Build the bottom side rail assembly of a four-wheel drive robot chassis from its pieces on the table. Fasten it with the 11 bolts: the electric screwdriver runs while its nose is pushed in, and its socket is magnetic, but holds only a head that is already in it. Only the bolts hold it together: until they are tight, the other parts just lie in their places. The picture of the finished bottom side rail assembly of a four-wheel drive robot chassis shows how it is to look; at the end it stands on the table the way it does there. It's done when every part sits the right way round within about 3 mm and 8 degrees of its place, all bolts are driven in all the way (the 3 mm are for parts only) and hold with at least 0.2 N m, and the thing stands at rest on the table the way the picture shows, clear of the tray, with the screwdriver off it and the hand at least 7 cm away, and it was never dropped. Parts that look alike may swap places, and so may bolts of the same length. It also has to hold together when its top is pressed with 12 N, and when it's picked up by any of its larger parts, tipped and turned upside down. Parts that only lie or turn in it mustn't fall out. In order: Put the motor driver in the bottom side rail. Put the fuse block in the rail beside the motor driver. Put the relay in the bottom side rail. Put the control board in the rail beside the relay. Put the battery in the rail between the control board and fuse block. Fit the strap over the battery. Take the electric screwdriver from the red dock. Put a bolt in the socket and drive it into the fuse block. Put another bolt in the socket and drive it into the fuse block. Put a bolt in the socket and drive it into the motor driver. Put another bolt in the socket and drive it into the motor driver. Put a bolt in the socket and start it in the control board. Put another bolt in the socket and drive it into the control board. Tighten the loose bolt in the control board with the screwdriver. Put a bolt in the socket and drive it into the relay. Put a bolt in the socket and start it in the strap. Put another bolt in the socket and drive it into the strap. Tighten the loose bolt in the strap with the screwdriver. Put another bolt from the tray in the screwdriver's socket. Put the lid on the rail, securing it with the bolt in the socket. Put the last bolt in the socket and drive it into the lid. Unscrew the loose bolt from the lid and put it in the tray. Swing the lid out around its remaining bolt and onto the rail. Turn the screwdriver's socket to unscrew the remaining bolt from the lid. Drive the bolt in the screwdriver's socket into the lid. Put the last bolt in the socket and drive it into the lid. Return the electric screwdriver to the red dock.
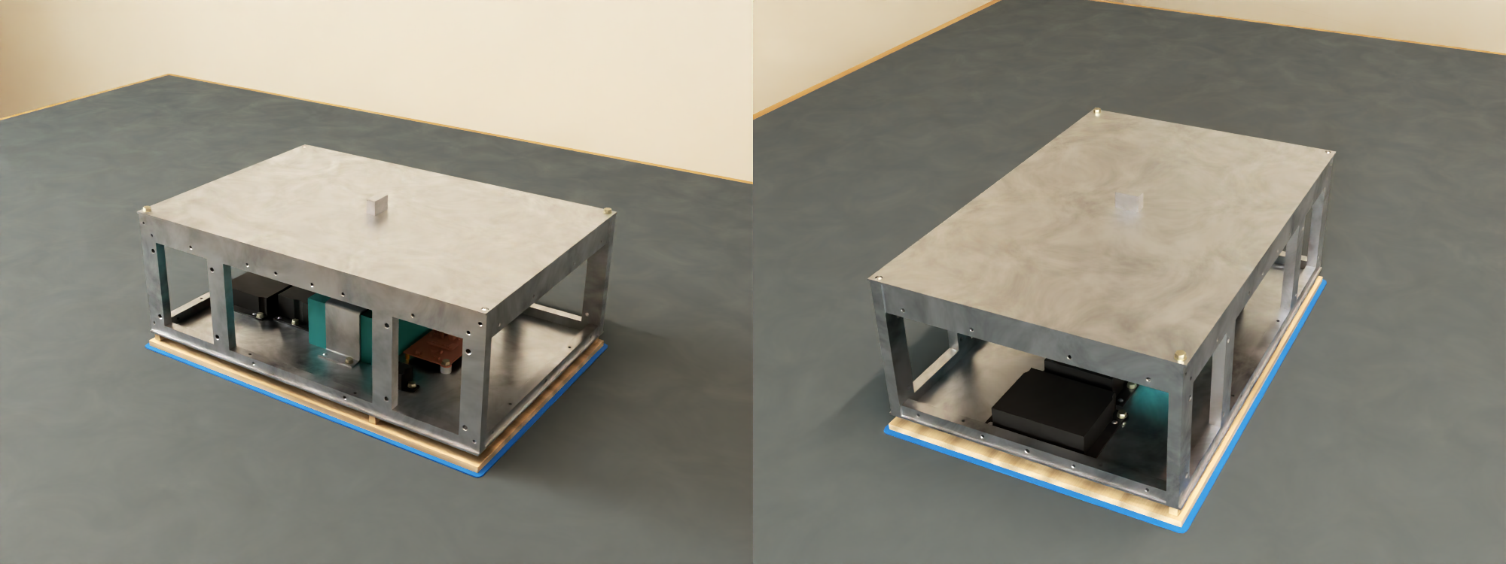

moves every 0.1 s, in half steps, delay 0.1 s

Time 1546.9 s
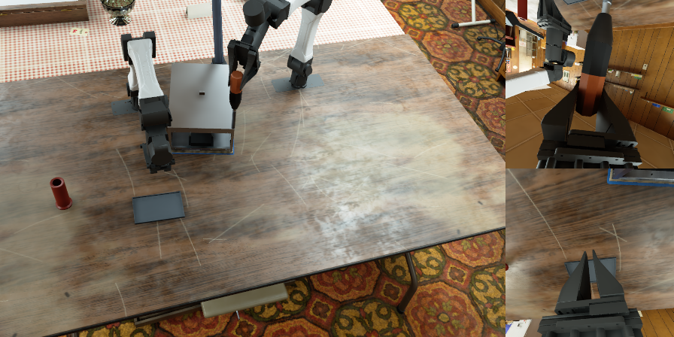C551 R452808498497600499596503528011 L511753528467532411594499465034

hold
hold
hold
hold
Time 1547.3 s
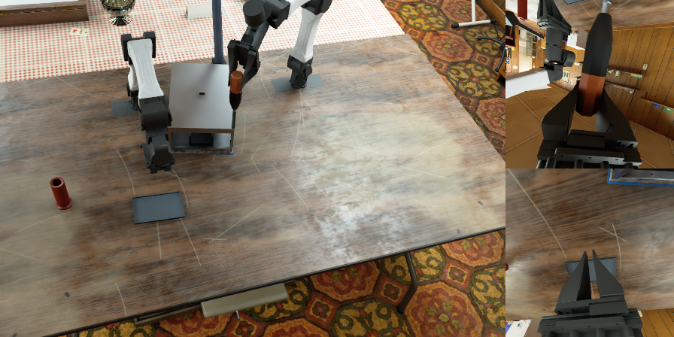C551 R452808498497600499596503528011 L511753528467532411594499465034

hold
hold
hold
hold
